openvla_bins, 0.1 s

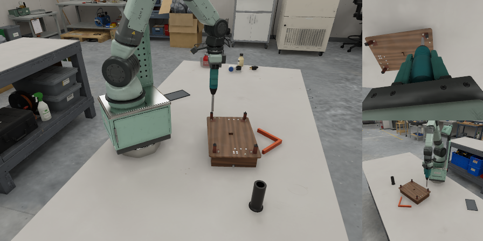R 144 -180 1093, 3 86 51, 1 -51 86, 36. Camera 697, -2 -85 -52

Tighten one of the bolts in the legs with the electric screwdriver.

128 132 130 130 128 128 0
